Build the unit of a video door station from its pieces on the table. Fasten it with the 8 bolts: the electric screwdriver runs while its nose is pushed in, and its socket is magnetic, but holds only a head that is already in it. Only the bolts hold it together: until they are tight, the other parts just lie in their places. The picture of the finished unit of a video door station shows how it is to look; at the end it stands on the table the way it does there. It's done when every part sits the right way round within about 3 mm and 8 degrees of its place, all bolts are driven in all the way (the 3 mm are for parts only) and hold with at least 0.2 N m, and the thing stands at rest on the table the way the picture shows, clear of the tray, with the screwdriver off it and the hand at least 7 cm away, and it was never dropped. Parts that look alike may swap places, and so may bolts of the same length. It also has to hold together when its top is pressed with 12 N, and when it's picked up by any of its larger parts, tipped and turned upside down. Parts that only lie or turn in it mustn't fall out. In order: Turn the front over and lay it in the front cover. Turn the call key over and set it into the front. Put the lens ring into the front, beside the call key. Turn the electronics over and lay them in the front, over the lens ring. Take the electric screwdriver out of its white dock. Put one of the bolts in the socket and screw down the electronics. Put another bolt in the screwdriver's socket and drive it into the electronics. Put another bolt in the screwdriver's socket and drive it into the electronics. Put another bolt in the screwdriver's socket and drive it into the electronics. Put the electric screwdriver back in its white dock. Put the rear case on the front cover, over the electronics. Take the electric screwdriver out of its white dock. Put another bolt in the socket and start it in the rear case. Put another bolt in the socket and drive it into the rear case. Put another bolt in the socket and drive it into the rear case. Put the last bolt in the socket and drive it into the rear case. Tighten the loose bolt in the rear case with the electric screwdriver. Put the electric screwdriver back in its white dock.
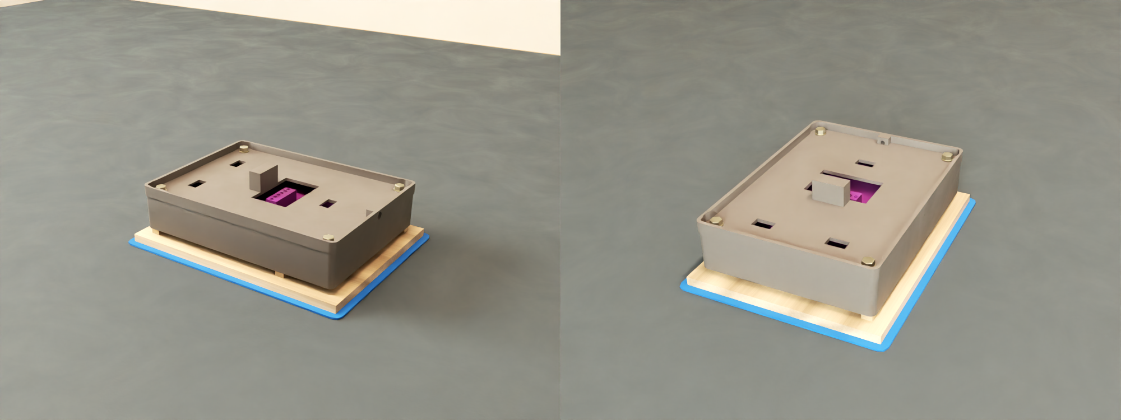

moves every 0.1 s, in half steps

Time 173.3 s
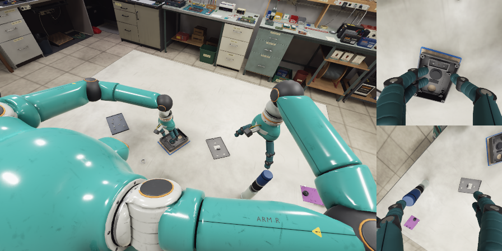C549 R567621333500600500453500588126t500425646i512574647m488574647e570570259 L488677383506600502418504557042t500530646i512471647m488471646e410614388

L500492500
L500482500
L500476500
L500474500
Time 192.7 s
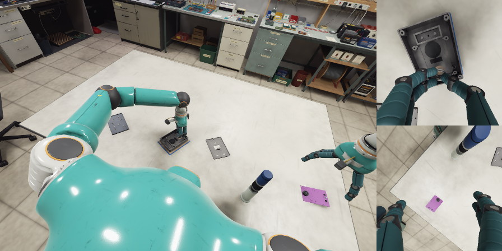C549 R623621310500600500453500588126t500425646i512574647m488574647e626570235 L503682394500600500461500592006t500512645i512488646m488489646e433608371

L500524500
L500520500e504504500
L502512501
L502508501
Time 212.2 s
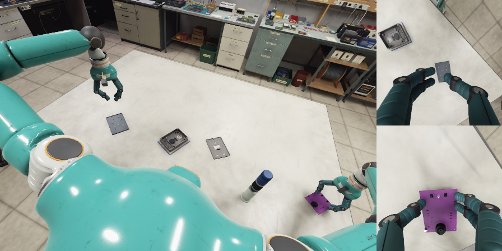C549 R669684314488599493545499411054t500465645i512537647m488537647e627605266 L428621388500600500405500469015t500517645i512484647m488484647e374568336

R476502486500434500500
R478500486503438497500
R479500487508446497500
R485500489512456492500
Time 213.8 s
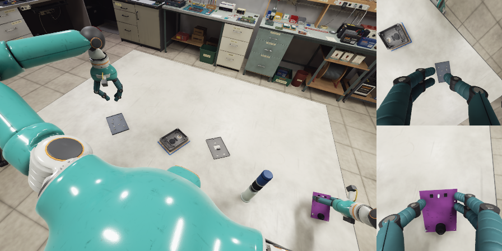C549 R661676310509583555598501483054t500465645i512537647m488537647e627582227 L428621388500600500405500469015t500517645i512484647m488484647e374568336

R499488497526484496500
R498490499525484497500
R496490498527484498500
R496490498531482498500e487570443
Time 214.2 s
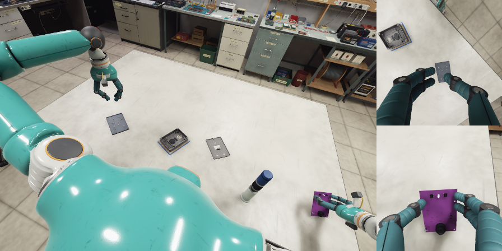C549 R660674310503571571600501495054t500465645i512537647m488537647e626585220 L428621388500600500405500469015t500517645i512484647m488484647e374568336

R500490496533482499500e479596435
R500490494533482499500e472610443
R500496494532482501500e469616461
R499488502536484502500e466614477
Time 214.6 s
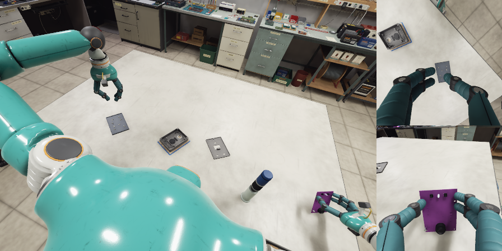C549 R660671309492551586600501509054t500465645i512537647m488537646e620607208 L428621388500600500405500469015t500517645i512484647m488484647e374568336

R498496499535486504500e466610494
R498494499535488504500
R496496500535492504500e464592519
R496500500537496505500
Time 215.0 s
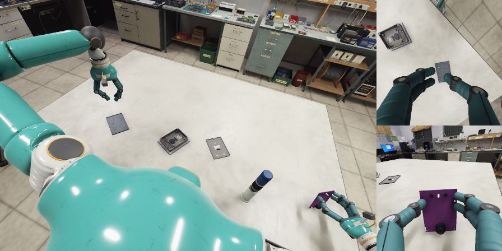C549 R659669309484526595599500516054t500465645i512537647m488537646e613629209 L428621388500600500405500469015t500517645i512484647m488484647e374568336

R496504500537498505500e460586538
R496508498536498507500e461582547
R496506500534500506500e468568551
R496508500530500506500
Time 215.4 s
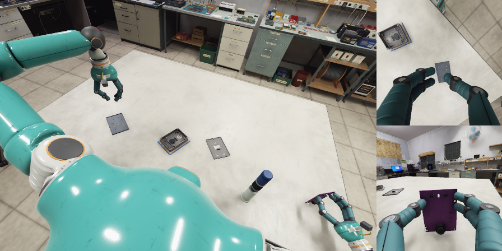C549 R658670309483499599599500517054t500465645i512537647m488537646e605646219 L428621388500600500405500469015t500517645i512484647m488484647e375568337

R497510501526500505500e485534550
R498512499518500503500
R497512501510500502500e495514528
R500510500
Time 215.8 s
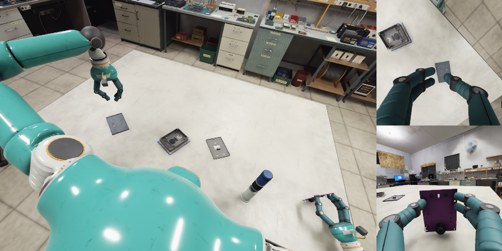C549 R657672309483487598599500517054t500465645i512537647m488537646e603651227 L428621388500600500405500469015t500517645i512484647m488484647e374568337

R500508500
R500506500
hold
hold
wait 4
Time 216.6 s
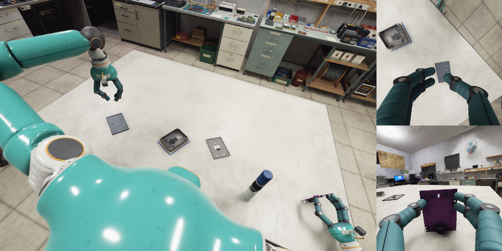C549 R657673309483488598599500517054t500465645i512537647m488537646e603651228 L428621388500600500405500469015t500517645i512484647m488484647e374568337

hold
Rt500512497i500489498
Rt500506499i500494499m500494499
Rt500498500i500501500m500501500
Rt500494500i500503500m500503500
Rt500493500
Rt500495500
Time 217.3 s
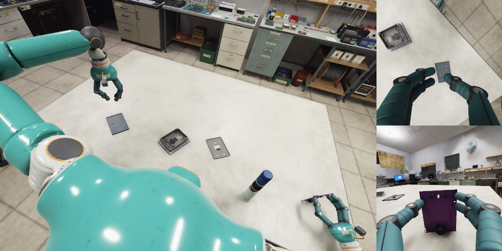C549 R657673309483488598599500517062t500460645i512539647m488539646e603651228 L428621388500600500405500469015t500517645i512484647m488484647e374568337

Rt500499500
hold
R501502498498500499500
R500504494496500498500
R501506487492500499500t500501500i500499500m500499500
R503508482484500498500
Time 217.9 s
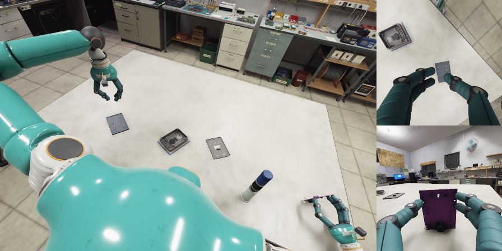C549 R658674307483491598599500517062t500460645i512539647m488539646e603651227 L428621388500600500405500469015t500517645i512484647m488484647e374568337

R505510478477500497500t500501500
R504512476472500495500t500503500i500498500m500498500
R503510477466500492500i500498500m500498500
R504510480464500493500t500503500i500498500m500498500
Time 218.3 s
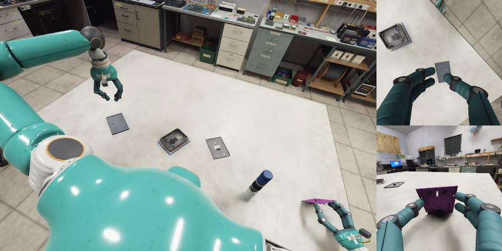C549 R658677303483512598599500517058t500462645i512538647m488538646e603647217 L428621388500600500405500469015t500517645i512484647m488484647e374568337

R503510482463500495500t500503500i500497500m500497500
R504510486464500493500
R503508488464500493500t500503500i500497500m500497500
R502508490464500493500i500497500m500497500
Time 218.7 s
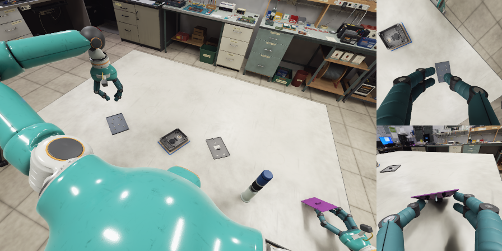C549 R659680299484539591599500517053t500465646i512535647m488535646e607638209 L428621388500600500405500469015t500517645i512484647m488484647e374568337

R501508492464500493500t500503500
R501508492462500493500i500497500m500497500
R500508494461500495500t500503500i500497500
R500510494463500495500m500497500
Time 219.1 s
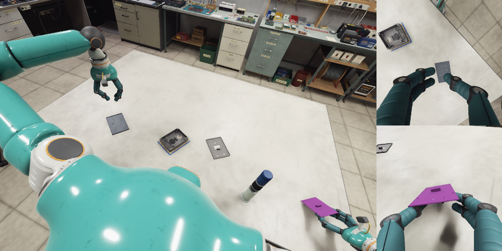C549 R659682297487564576599500517047t500468646i512532647m488532647e613625206 L428621388500600500405500469015t500517645i512484647m488484647e374568337

R502508496464500493500t500503500i500497500m500497500
R502508496464500493500m500497500
R501508498464500493500t500503500i500497500m500497500
R500510500464500493500t500503499i500497499
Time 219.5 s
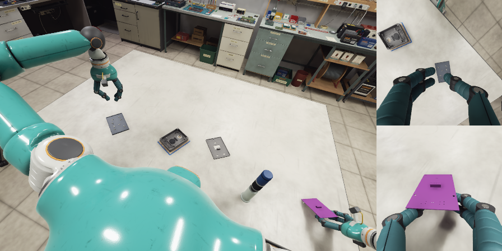C549 R660685296490583556599500517041t500471646i512529647m488529647e619613209 L428621388500600500405500469015t500517645i512484647m488484647e374568337

R500508500462500493500i500497499m500497499
R501508498461500495500t500502500i500497500
R501510498463500495500m500498500
R500510500464500493500t500501500
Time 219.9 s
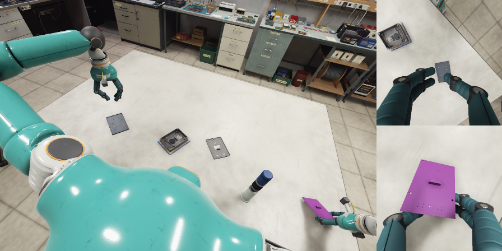C549 R660687295495595530599500517036t500473645i512526646m488526646e624606219 L428621388500600500405500469015t500517645i512484647m488484647e375568337

R500508500464500493500
R501508498466500494500t500499500i500501500m500501500
R501508492472500495500t500497500i500502500m500502500
R502506484480500496500i500503500m500503500
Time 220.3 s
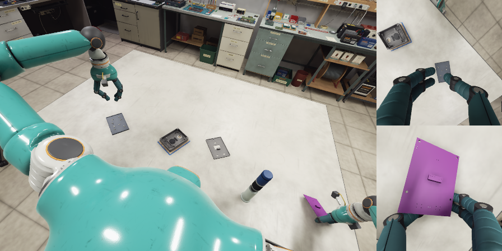C549 R660689293499600506599500517036t500473645i512526646m488527646e627606228 L428621388500600500405500469015t500517645i512484647m488484647e375568337

R504504476487500499500t500497500i500503500
R506502470494498500500
R507500464
R505498463500500500500
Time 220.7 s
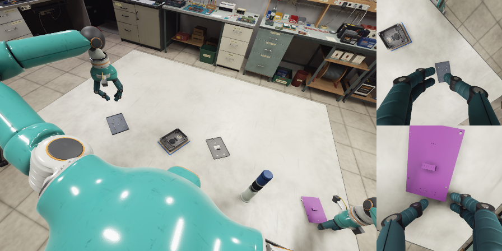C549 R662690287500600500598500517042t500470645i512529647m488529646e627604226 L428621388500600500405500469015t500517645i512484647m488484647e374568337

R505492467
R505484474
R503474482
R500468489
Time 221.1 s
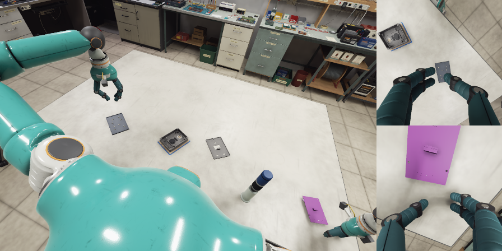C549 R662686281500600500599500517042t500470645i512529647m488529646e626599222 L428621388500600500405500469015t500517645i512484647m488484647e374568336

R500468496
R498476499
R500484500
hold
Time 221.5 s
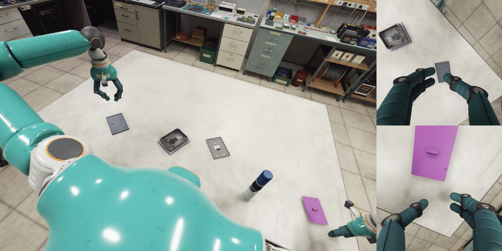C549 R662681280500600500599500517042t500470645i512529647m488529646e626594221 L428621388500600500405500469015t500517645i512484647m488484647e374568336

hold
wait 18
Rt500499500i500501500m500502500
R500498506500494500500
R498496514498484499500t500498500i500502500m500502500
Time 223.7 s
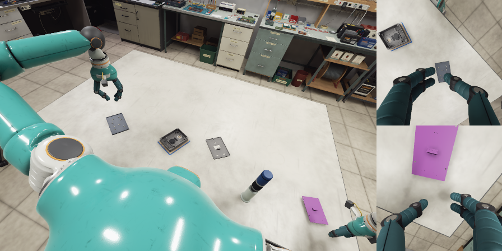C549 R662681281500600500598500519043t500469645i512530647m488530646e626594222 L428621388500600500405500469015t500517645i512484647m488484647e374568337

R496494524497470501500
R494492534495458502500t500498500i500502500m500502500
R494488545495448502500
R494486552495438502500
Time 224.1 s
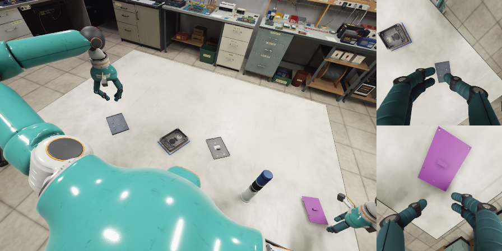C549 R661679288499600497588502547047t500467645i512531647m488532646e628599227 L428621388500600500405500469015t500517645i512484647m488484647e374568337

R493486553495434502500
R492486555494432504500
R492486555493432506500
R492486555495434507500
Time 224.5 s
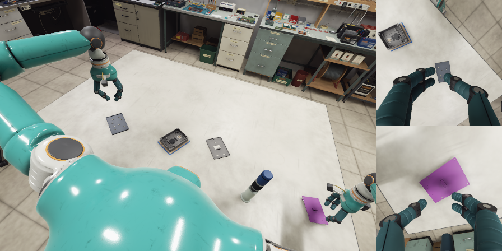C549 R660676300499600492554508584048t500467645i512532647m488532646e629605238 L428621388500600500405500469015t500517645i512484647m488484647e374568337

R494492550496440505500
R495498543496446505500
R495506533497460503500
R497512523499474502500
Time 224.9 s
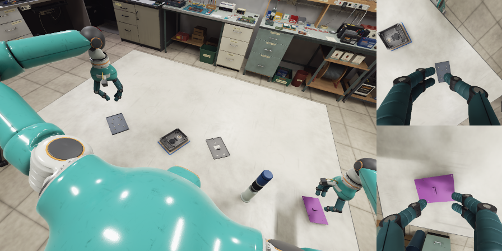C549 R658675309499599488518512598048t500467645i512532647m488532646e628608248 L428621388500600500405500469015t500517645i512484647m488484647e374568337

R497514512499486502500
R498516504
hold
hold
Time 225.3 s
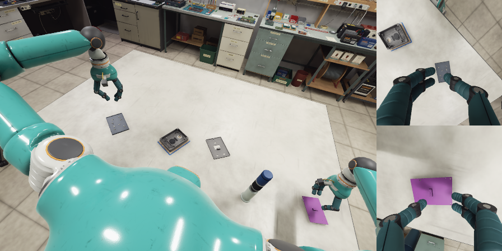C549 R658678310499599488511512599048t500467645i512532647m488532646e628610250 L428621388500600500405500469015t500517645i512484647m488484647e374568337

R500500500
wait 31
R500504500
R497512501500498500500
R495520502
